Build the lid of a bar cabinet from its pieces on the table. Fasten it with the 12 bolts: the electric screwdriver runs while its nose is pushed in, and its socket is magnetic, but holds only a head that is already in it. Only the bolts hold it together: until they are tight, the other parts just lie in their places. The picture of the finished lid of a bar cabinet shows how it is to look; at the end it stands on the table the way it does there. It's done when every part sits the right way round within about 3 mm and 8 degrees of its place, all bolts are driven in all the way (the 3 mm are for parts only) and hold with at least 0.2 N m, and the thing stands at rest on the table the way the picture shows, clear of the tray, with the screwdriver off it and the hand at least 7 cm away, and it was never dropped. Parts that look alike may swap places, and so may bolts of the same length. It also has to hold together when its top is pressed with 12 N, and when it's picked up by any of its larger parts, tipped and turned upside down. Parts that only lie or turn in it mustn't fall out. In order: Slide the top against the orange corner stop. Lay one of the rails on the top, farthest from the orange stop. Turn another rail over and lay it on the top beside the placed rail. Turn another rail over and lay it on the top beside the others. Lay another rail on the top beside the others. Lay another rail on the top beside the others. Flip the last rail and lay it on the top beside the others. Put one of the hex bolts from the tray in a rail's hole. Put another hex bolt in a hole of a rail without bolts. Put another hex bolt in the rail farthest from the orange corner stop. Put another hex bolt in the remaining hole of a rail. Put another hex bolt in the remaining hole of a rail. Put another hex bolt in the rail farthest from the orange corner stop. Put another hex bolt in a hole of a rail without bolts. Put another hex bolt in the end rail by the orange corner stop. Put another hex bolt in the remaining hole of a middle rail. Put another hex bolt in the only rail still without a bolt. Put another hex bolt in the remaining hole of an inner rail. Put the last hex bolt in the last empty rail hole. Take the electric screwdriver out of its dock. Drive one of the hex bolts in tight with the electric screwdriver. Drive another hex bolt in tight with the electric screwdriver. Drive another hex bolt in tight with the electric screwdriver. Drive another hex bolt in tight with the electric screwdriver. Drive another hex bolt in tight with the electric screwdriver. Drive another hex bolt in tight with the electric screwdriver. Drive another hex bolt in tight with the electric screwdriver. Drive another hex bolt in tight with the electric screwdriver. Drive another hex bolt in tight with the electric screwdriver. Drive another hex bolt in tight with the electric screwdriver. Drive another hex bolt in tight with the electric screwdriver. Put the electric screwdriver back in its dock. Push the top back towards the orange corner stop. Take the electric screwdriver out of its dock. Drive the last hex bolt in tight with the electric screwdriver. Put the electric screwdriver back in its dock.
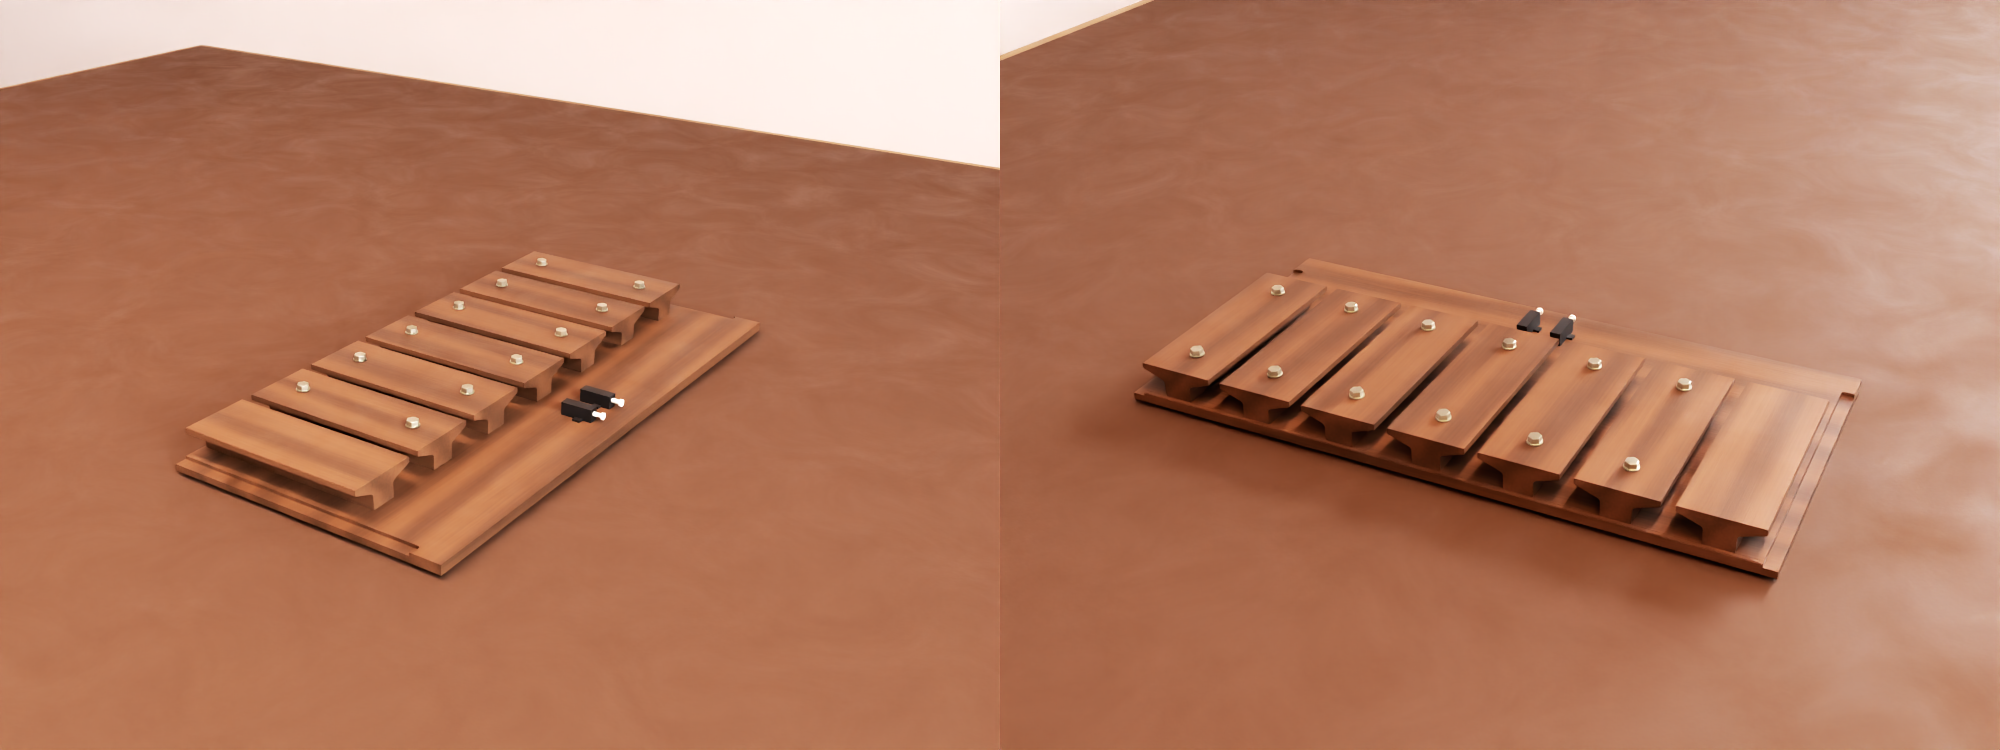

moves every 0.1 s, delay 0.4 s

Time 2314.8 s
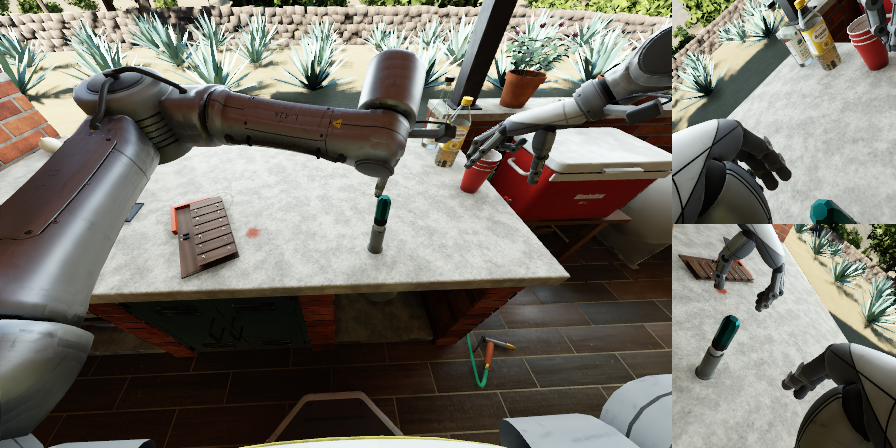C546 R587566356500600500421500562104t509490633i526612635m507612636r489543571e642509262 L526574357498600500480500402064t512489634i525409635m506409635r489409631e431530332

hold
L499499499
hold
hold
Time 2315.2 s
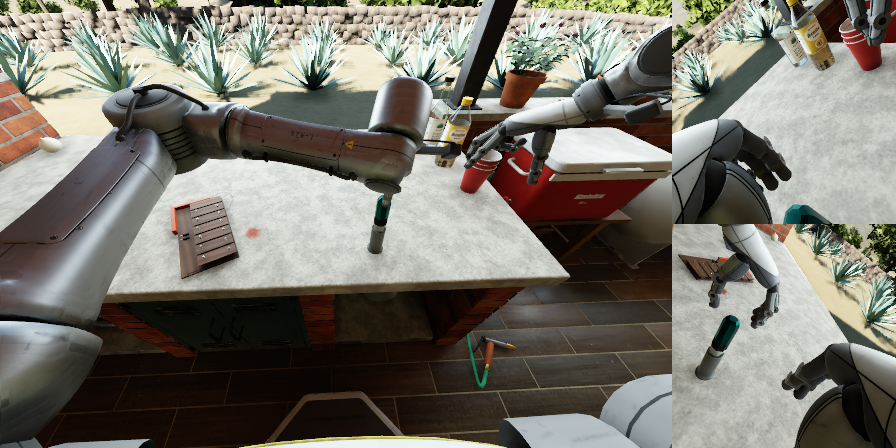C546 R587566356500600500421500561104t509490633i526612635m507612636r489543571e642509262 L530580357500600500480500402064t512489634i525409635m506409635r489409631e434534332

hold
hold
hold
hold
hold
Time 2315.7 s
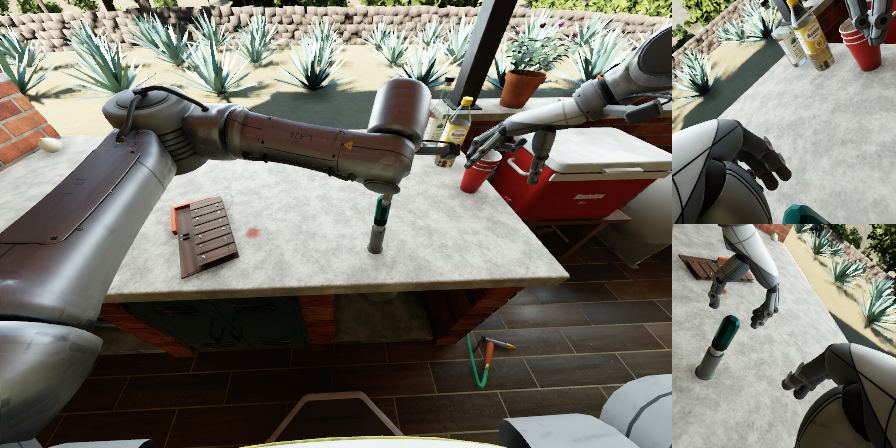C546 R587566356500600500421500562104t509490633i526612635m507612636r489543571e642509262 L530580357500600500480500402064t512489634i525409635m506409635r489409631e434535332

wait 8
L499501500
L499505501
L498512501
L498520501500499499500
L498527501
L499532501e500519501
Re499498503 L499532500
L499529499
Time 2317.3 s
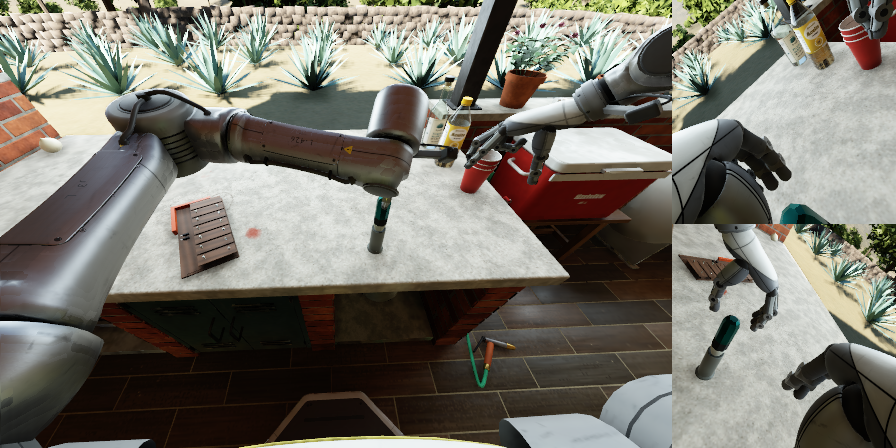C546 R587566356500600500421500562104t509490633i526612635m507612636r489543571e642509262 L530583358500600500480500402064t512489634i525409635m506409635r489409631e434536333

L499523498
L498517499
L499508499
hold
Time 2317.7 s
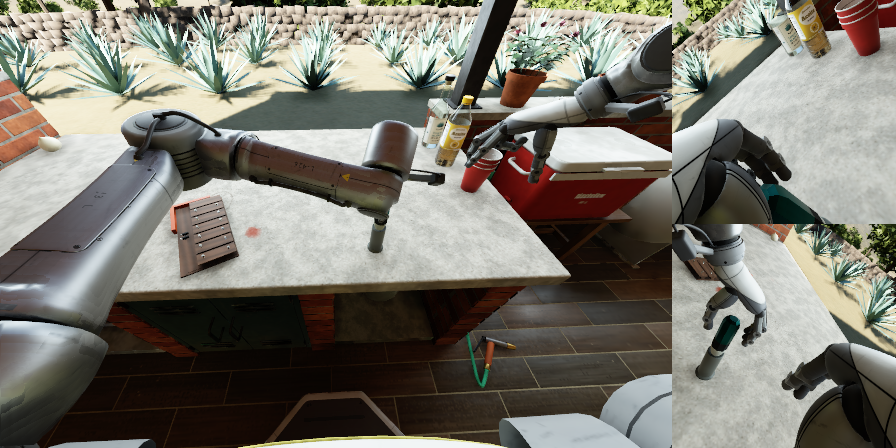C546 R587565356500600500421500562104t509490633i526612635m507612636r489543571e642509262 L530596358501600500481500402064t512489634i525409635m506409635r489409631e433544333

L499499499
L499499499t500499500i500502500m500502500r500502500
Lt501495500i500505500m500505500r500505500
Lt501492500i500509500m500508500r500508500
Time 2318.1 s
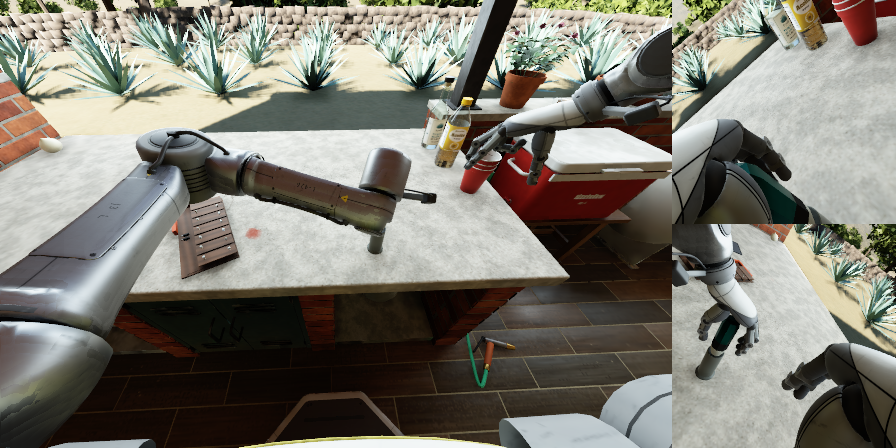C546 R587566356500600500421500562104t509490633i526612635m507612636r489543571e642509262 L530605358501600500481500402064t512489634i525409635m506409635r489409631e433550333

Lt502490500i500510500m500510500r500510500
Lt502489500i500511500m500511500r500511500
Lt502490500i500510500m500511500r500511500
Lt502491500i500510500m500510500r500511500
Lt500502500i500510500m500510500r500510500
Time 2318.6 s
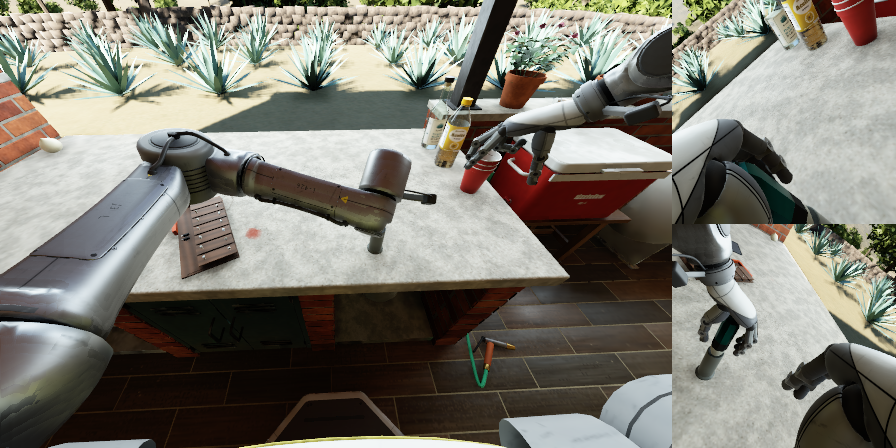C546 R587566356500600500421500562104t509490633i526612635m507612636r489543571e642509262 L530605358501600500481500402054t513485634i525414635m506414635r489414631e433550333

Lt500495498i500502499m500500499r500503500
Lt501482495i499504498m500501498
Lt503471491i498508496m500503497
Lt502474492i498511496m500507497
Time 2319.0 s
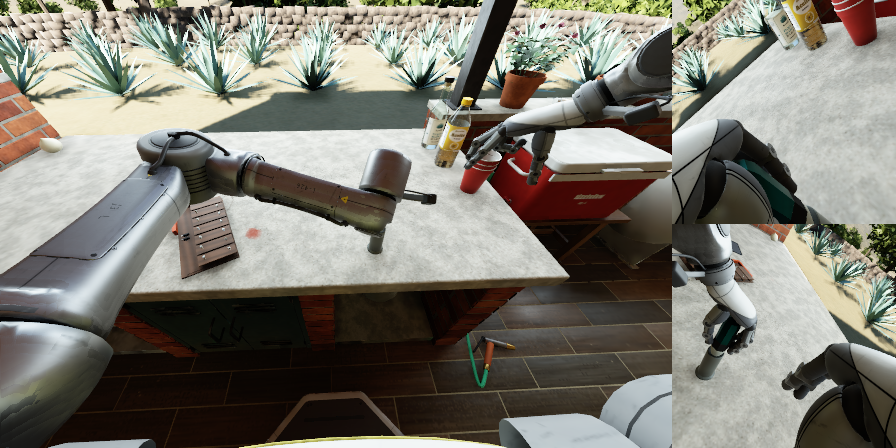C546 R587566356500600500421500562104t509490633i526612635m507612636r489543571e642509262 L530605358501600500481500402030t514474634i525428635m506428636r489428631e433550333

Lt502475492i498515495m500511496r500501500
Lt502476493r500502500
Lt502476493
Lt502475493
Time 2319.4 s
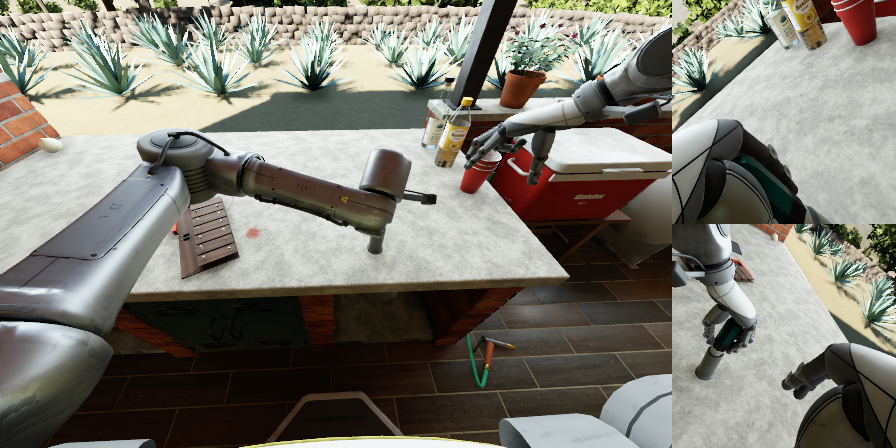C546 R587566356500600500421500562104t509490633i526612635m507612636r489543571e642509262 L530605358501600500481500402027t515472633i525430635m507427635r489431631e433550333

Lt502475492m499510497
Lt502474492i499513496
Lt502474492
Lt502474492
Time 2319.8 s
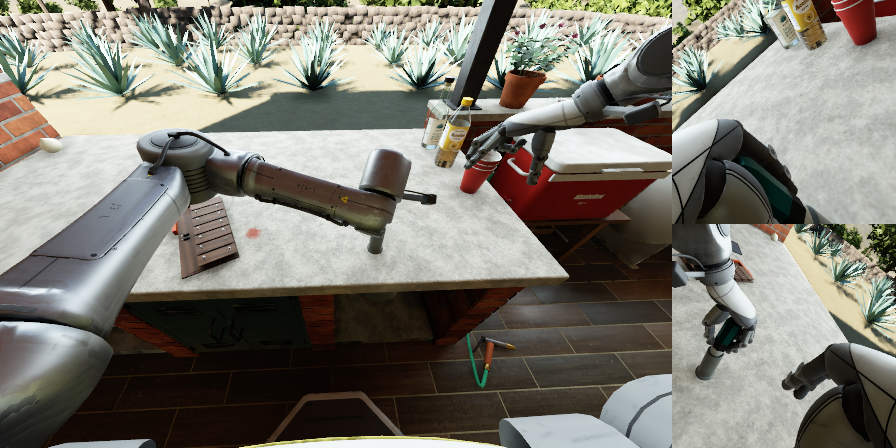C546 R587566356500600500421500562104t509490633i526612635m507612636r489543571e642509263 L530605358501600500481500402026t515471633i524431635m507428635r489433631e433550333

Lt501475492m500510496
Lt501475492
Lt501475492
Lt501475492
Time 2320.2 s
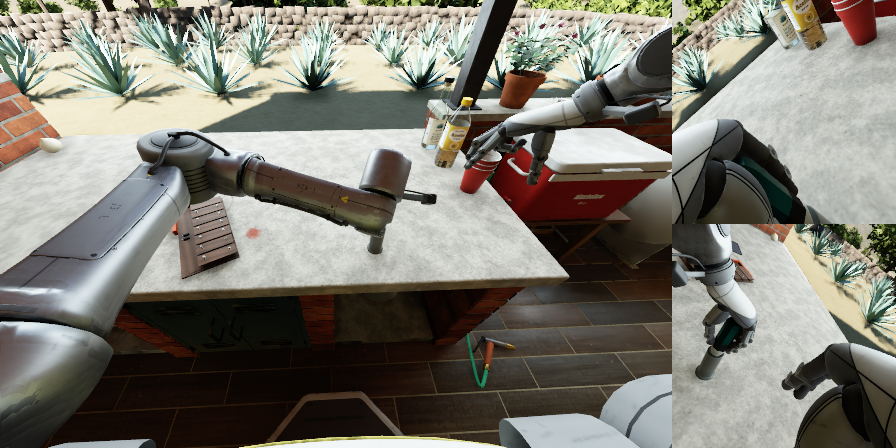C546 R587566356500600500421500562104t509490633i526612635m507612636r489543571e642509263 L530605358501600500481500402026t515471634i525431635m506428635r489433631e433550333

Lt501475492
Lt501475492
Lt501475492
Lt501475492
Lt501475492
Lt501475492
Lt501475492
Lt501475492
Lt501475492
Lt500475492
Lt500475492
Lt500475492
Lt500475492
Lt500475492
Lt500475492
Lt500475492
Lt500475492
L499495500t500475492m500511496
L499489499t500475492
L499478499t500475492
L499467499t500475492
L498456499t500475492
L495450499500501500500t500475492e497469498
L482454503500502500500t499475492
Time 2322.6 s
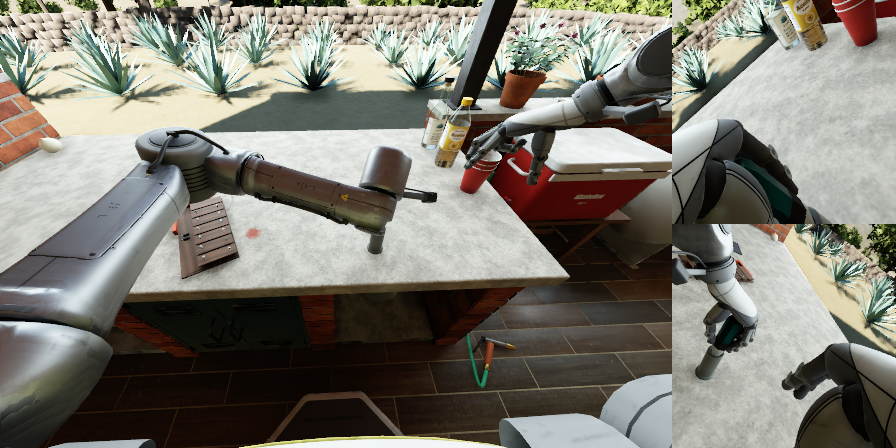C546 R587566356500600500421500562104t509490633i526612635m507612636r489543571e642509262 L530603358501600500481500402026t515471634i525431635m506428635r489433631e433549333

L467463507500503500500t499475492
L456476511500503500500t499475492
L451487512500504500500t499475492
L448492512500504500500t499475492e451499486
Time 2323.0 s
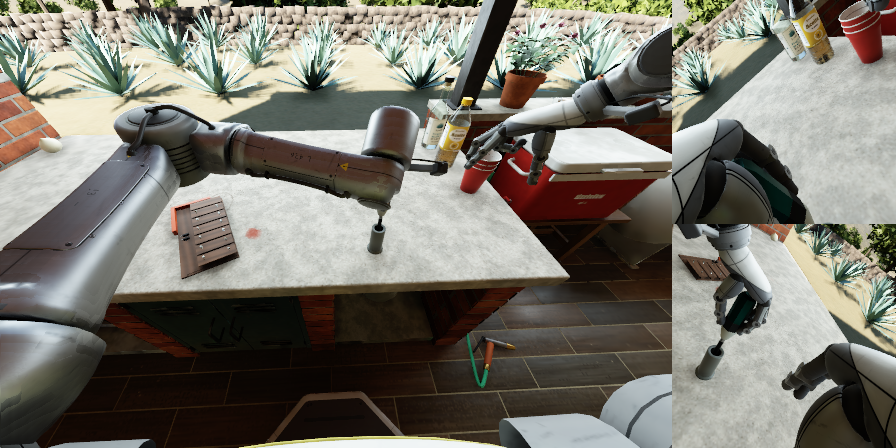C546 R587566356500600500421500561104t509490633i526612635m507612636r489543571e642509262 L529589358501600500481500402026t515471634i525431635m506428635r489433631e432538332

L447492510500504500500t499475492
L447493507500504500500t499475492
L447495505500504500500t499475492e453501477
L447496503500503500500t499475492m500511495
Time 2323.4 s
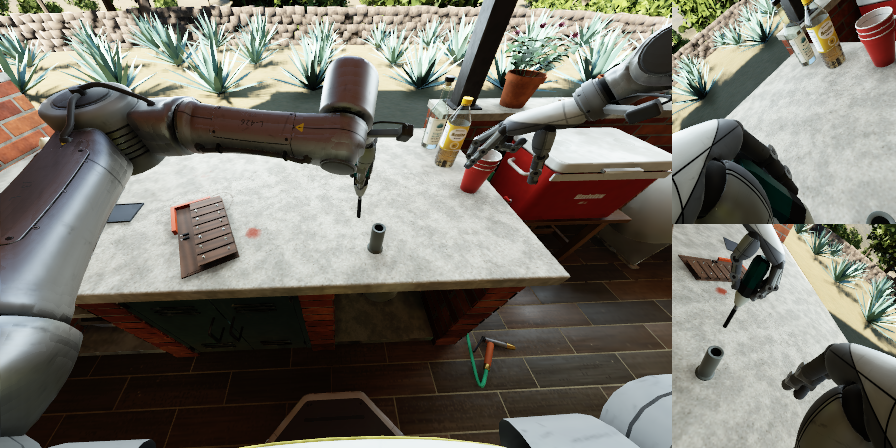C546 R587566356500600500421500561104t509490633i526612635m507612636r489543571e642509262 L512575363501600500476500403026t515471634i525431635m506428635r489433631e415533329

L447498500500503500500t499475492
L448500497500504500500t499475492
L448503495500504500500t499475492i498512496e459501466
L448505492500504500500t499475492
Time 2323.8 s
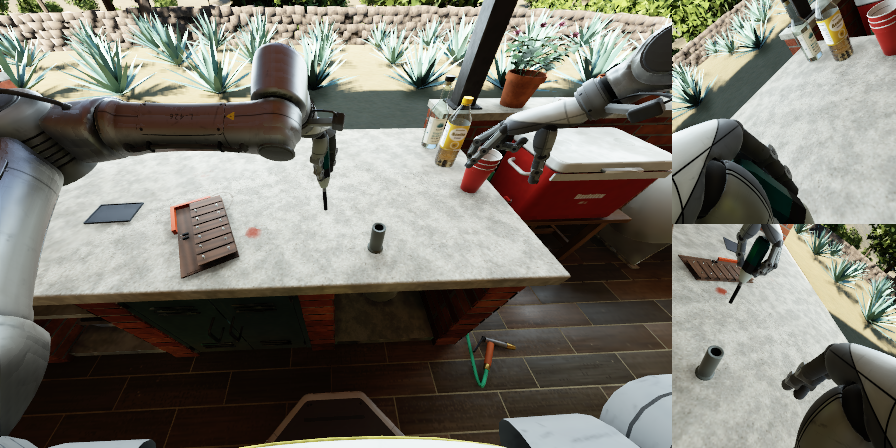C546 R587565356500600500421500561104t509490633i526612635m507612636r489543571e643509262 L489573366502600500470501405026t515471634i525431635m506428635r489433631e393533320

L448507489500503500500t499475492
L448509486500503500500t499475492
L449509483500503500500t499475492e468496453
L450510482500503500500t499475492
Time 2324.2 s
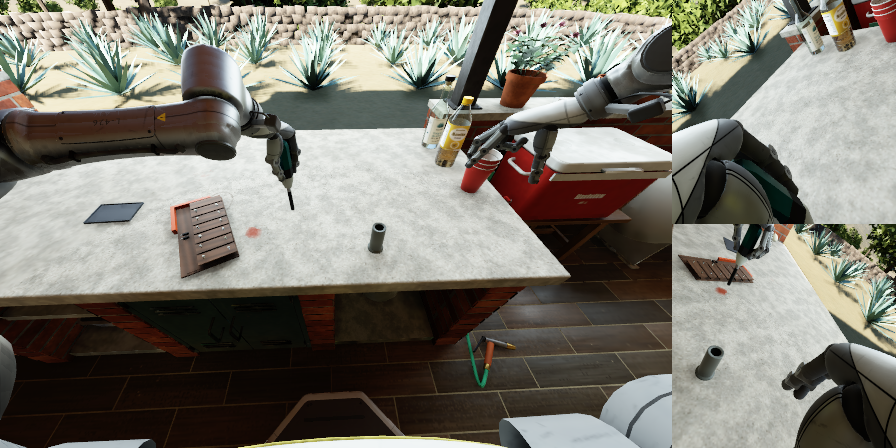C546 R587566356500600500421500562104t509490633i526612635m507612636r489543571e643509262 L467574366502600501464501407026t515471634i525431635m507428635r489433631e374534306

L452512481500503500500t499475492
L454512480499503500500t499475492
L454512481499503500500t498475492
L454512481500503500500t498475492
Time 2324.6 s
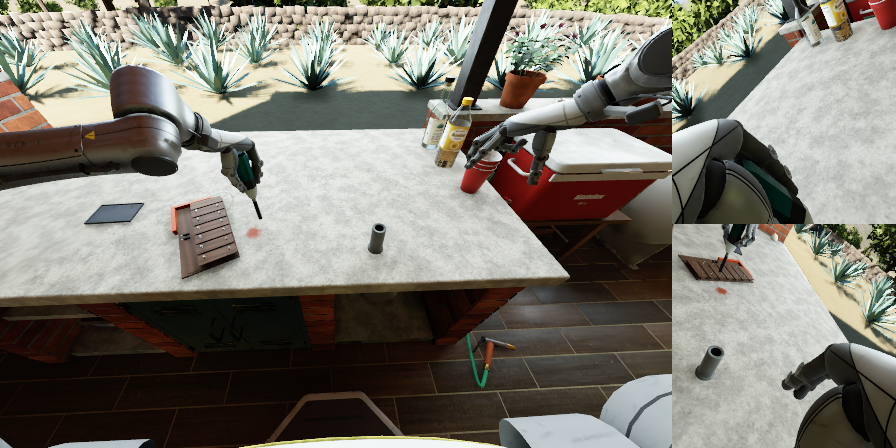C546 R587566356500600500421500561104t509490633i526612635m507612636r489543571e643509262 L444578360503600501459502409026t515471634i525431635m507428635r489433631e358534286

L454512480500503500500t498475492
L461515483500502500500t498475492
L472518487500501500500t498475492
L485517493t498475492
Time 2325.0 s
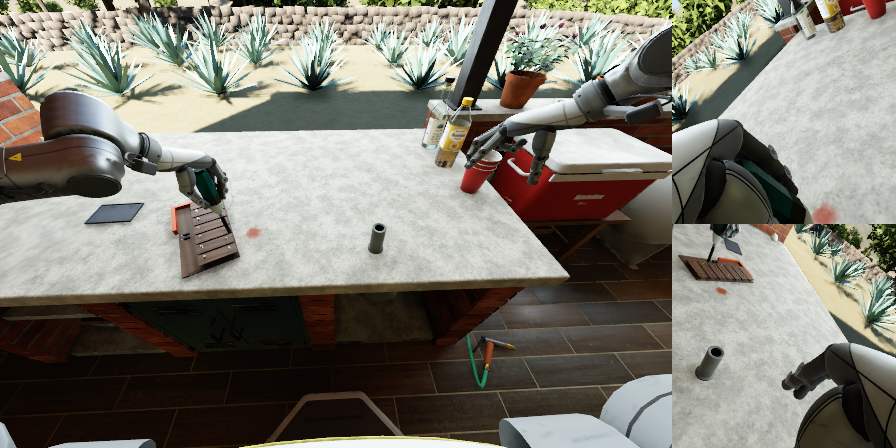C546 R587566356500600500421500561104t509490633i526612635m507612636r489543571e643509263 L424584352503600501455502411026t515471634i525431635m507428635r489433631e349531264

L496512497t498475492
L500506498t498475492
L501501499t498475492
Lt498475492
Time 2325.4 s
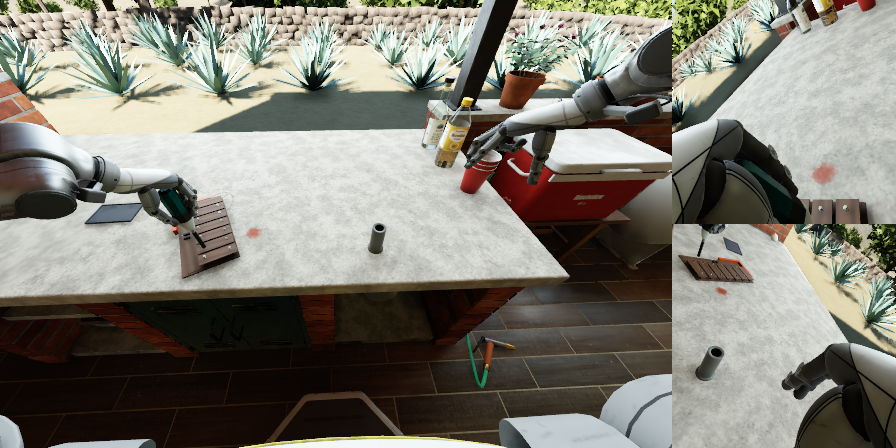C546 R587566356500600500421500561104t509490633i526612635m507612636r489543571e643509263 L407592345504600501452503412026t515471634i525431635m507428635r489433631e347526249

Lt498475492
Lt498475492
L500498499500501500500t498475492
Lt498475492
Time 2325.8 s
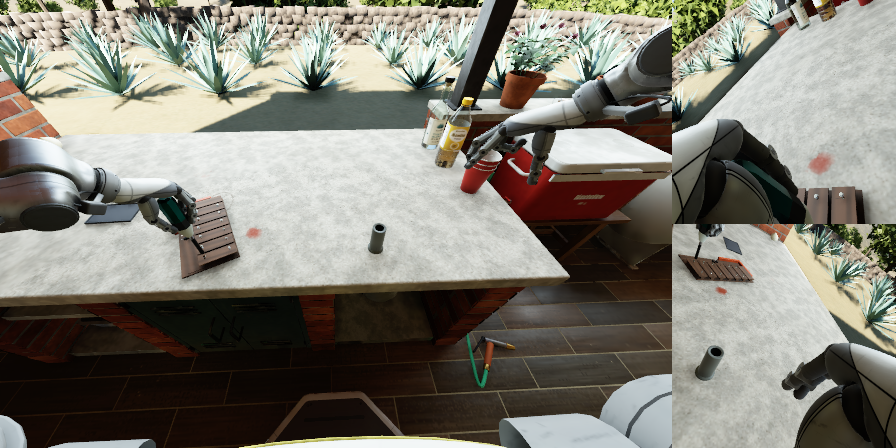C546 R587566356500600500421500562104t509490633i526612635m507612636r489543571e643509263 L406596345504600501452503412026t515471634i525431635m507428635r489433631e347527248

Lt498475492
Lt498475492
Lt498475492
Lt497475492
Lt497475492
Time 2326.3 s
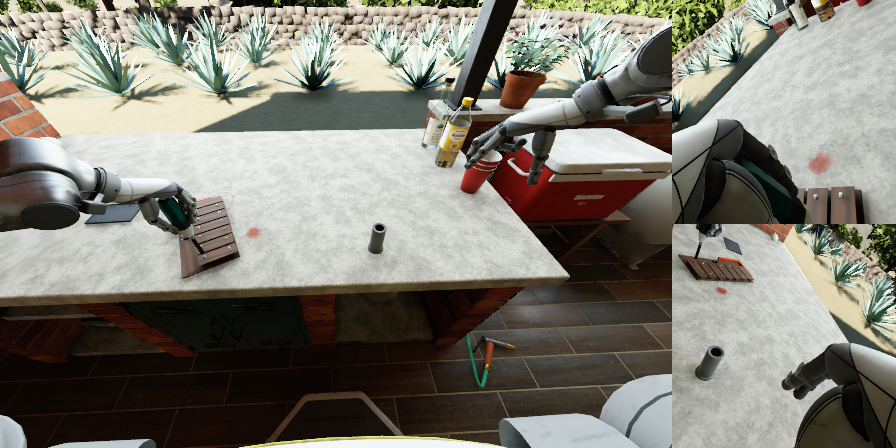C546 R587566356500600500421500562104t509490633i526612635m507612636r489543571e643509263 L406596345504600501451502413026t515471634i525431635m507428635r489433631e347527248

Lt497475492
Lt497475492
Lt497476492
Lt497476492
Lt497475492
Lt497475492
Lt497475492
Lt497476492
Lt497476492
Lt497475492i499511497
Lt497475492
Lt497476492
Lt497476492m499512495
Lt497476492
Lt497476492
Lt497476492
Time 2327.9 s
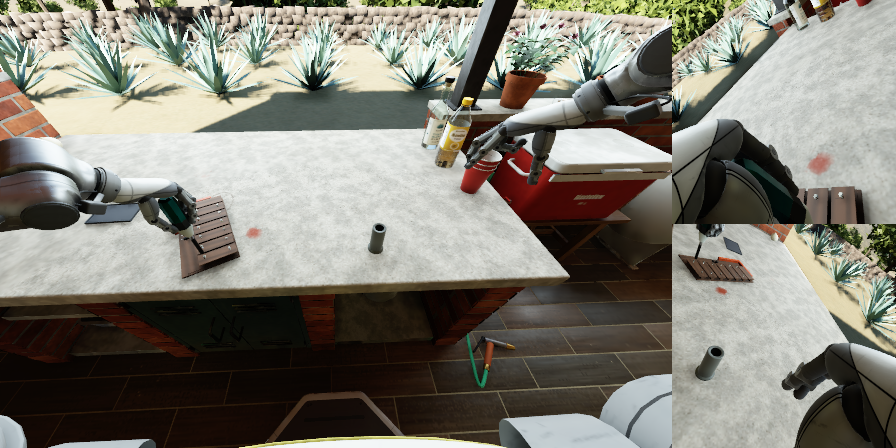C546 R587566356500600500421500562104t509490633i526612635m507612636r489543571e643509263 L406596345504600501451502413026t515471634i525431635m507428635r489433631e347527248

Lt497476492
Lt496476492
Lt496476492
Lt496476492
Lt496476492
Lt496476492
Lt496476492
Lt496476492
Lt496476492
Lt496476492
Lt496476492
Lt496476492
Lt496476492
Lt496476492
Lt496476492
Lt495476492
Lt495476492
Lt495476492
Lt495476492
Lt495476492
Lt495476492
Lt495476492
Lt495476492
Lt495476492
Lt495476492
Lt495476492
Lt495476492
Lt495476492
Lt495476492
Lt494476492
Lt494476492m501512495
Lt494476492
Lt494476492m500512495
Lt494476492
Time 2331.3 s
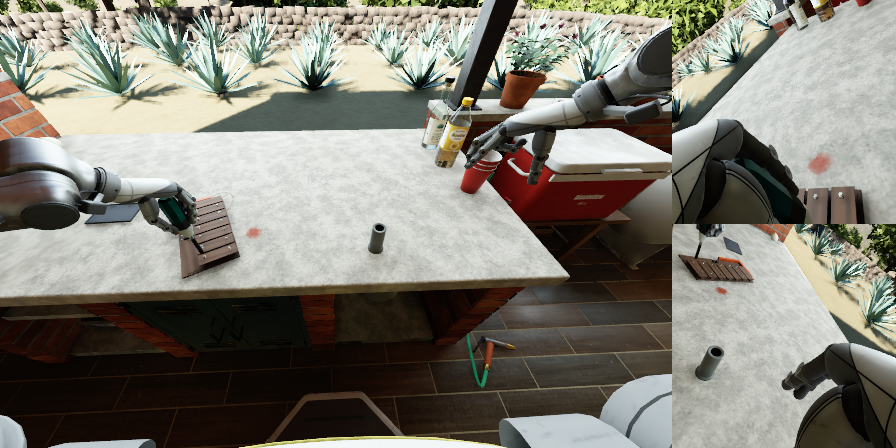C546 R587566356500600500421500562104t509490633i526612635m507612636r489543571e643509263 L406596345504600501451502413025t515471634i525431635m506428635r489433631e347527248

Lt494476492i498511496
Lt494476492
Lt494476492
Lt494476492
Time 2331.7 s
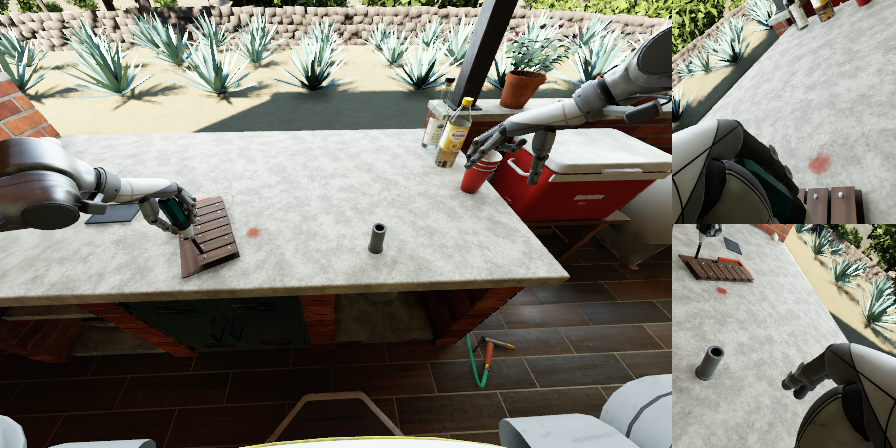C546 R587566356500600500421500562104t509490633i526612635m507612636r489543571e643509263 L406596345504600501451502413025t515471634i525431635m507428635r489433631e347527248

Lt494476492
Lt494476492
Lt494476492
Lt494476492
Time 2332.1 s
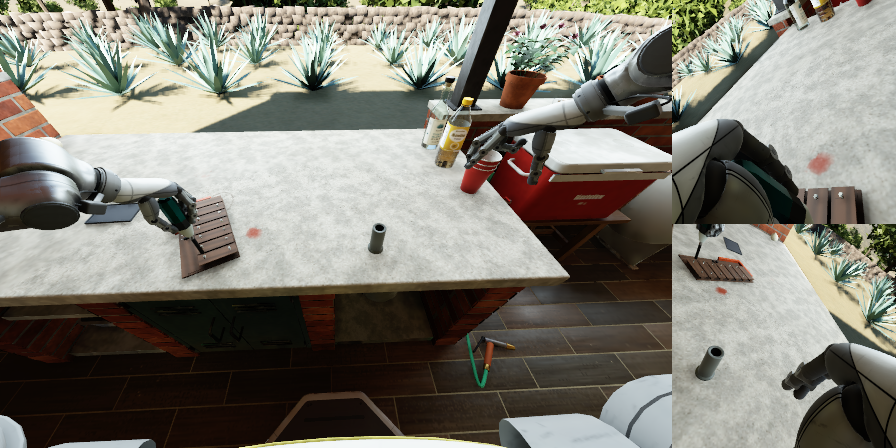C546 R587566356500600500421500562104t509490633i526612635m507612636r489543571e643509263 L406596345504600501451502413025t515471634i525431635m507428635r489433631e347527248

Lt494476492
Lt494476492
Lt494476492
Lt494476492
Lt494476492
Lt494476492
Lt494476492
Lt494476492
Lt494476492
Lt494476492
Lt494476492
Lt494476492
Lt494476492
Lt494476492
Lt494476492
Lt494476492
Lt494476492
Lt494476492
Lt494476492
Lt494476492
Lt494476492
Lt494476492
Lt494476492
Lt494476492
Lt494476492
Lt494476492
Lt494476492
L501499497501500501500t494476492
L502500496502500502500t494476492
L502501495502499502500t493476492
L502501495t493476492
L502501496501500501500t493476492
L501501497t493476492
L500501498t493476492
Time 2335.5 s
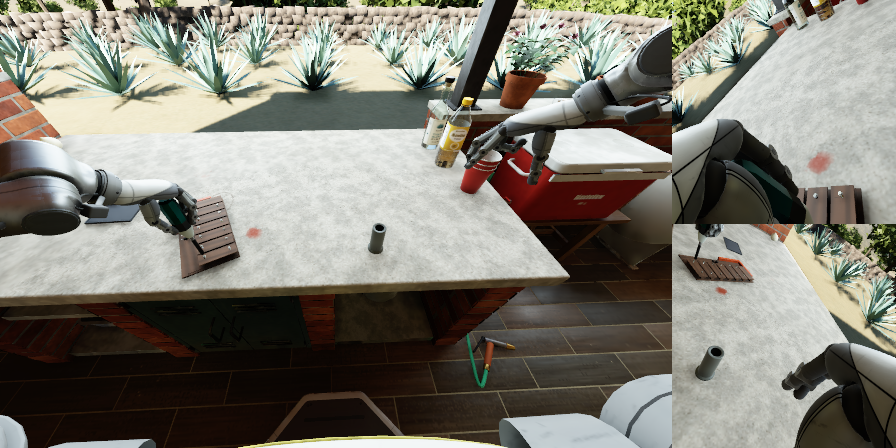C546 R587566356500600500421500561104t509490633i526612635m507612636r489543571e643509263 L406596344502600503451503413025t515471634i525431635m507428635r489433631e347527248

L500501499t493476492
Lt493476492
L500500499t493476492i499510497
Lt493476492
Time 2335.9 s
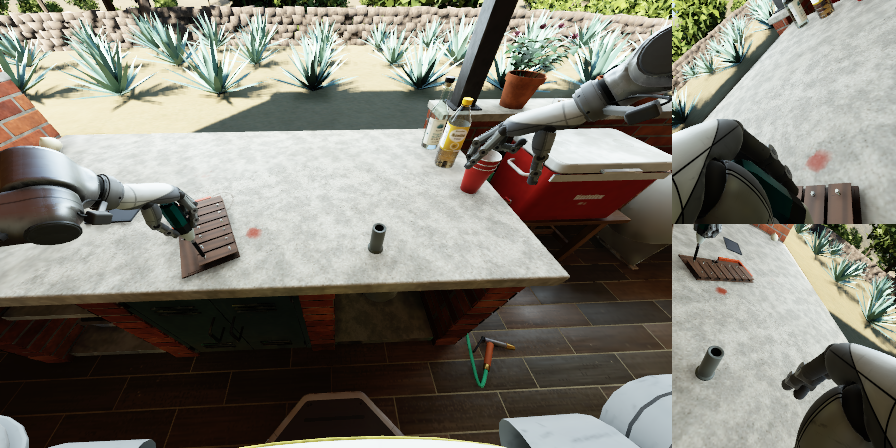C546 R587566356500600500421500562104t509490633i526612635m507612636r489543571e643509263 L407598343500600504452503412025t515471634i525431635m507428635r489433631e346527247

Lt493476492
Lt493476492
Lt493476492
Lt493476492
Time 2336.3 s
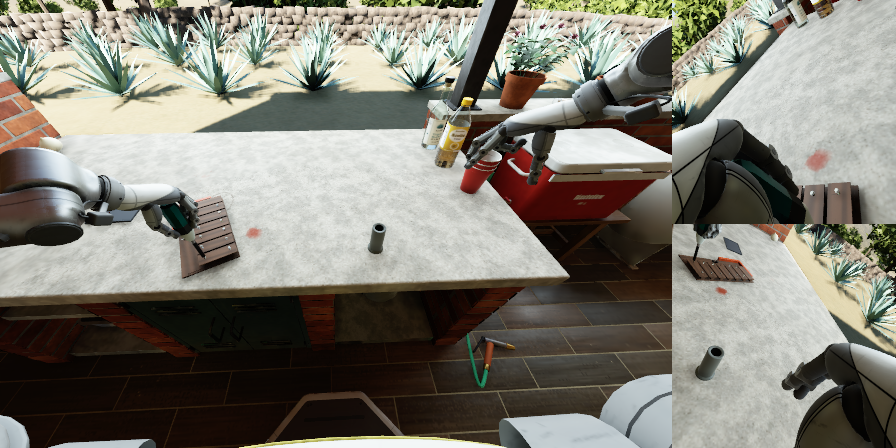C546 R587566356500600500421500561104t509490633i526612635m507612636r489543571e643509263 L406598343500600504452503413025t515471634i526431635m507428635r489433631e346528247

Lt493476492
Lt493476492
Lt493476492
Lt493476492
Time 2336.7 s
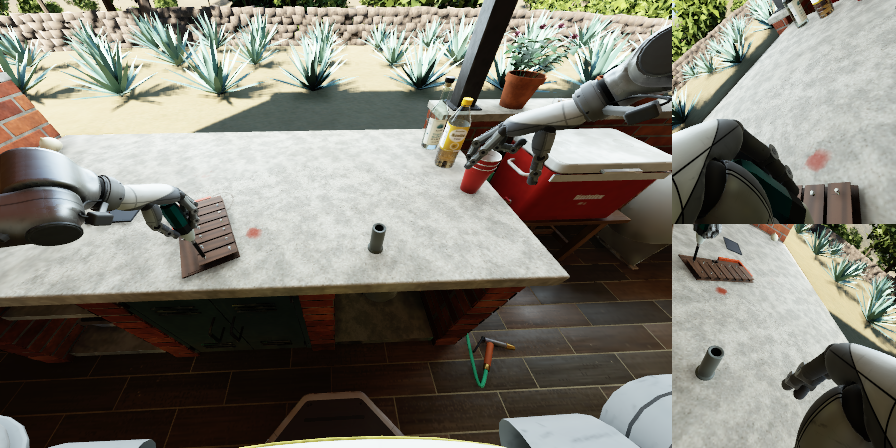C546 R587566356500600500421500562104t509490633i526612635m507612636r489543571e643509263 L406598343500600504452503412025t515471634i526432635m507428635r489433631e346528247

Lt493476492
Lt493476492
Lt493476492
Lt493476492i498510497
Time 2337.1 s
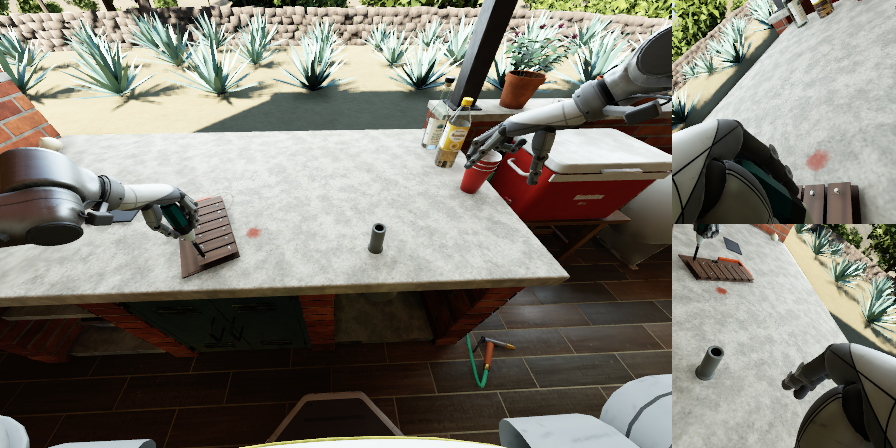C546 R587566356500600500421500562104t509490633i526612635m507612636r489543571e643509263 L406598343500600504452503413025t515471634i526432635m507428635r489433631e346528247

Lt493476492
Lt493476492
Lt493476492
Lt493476492
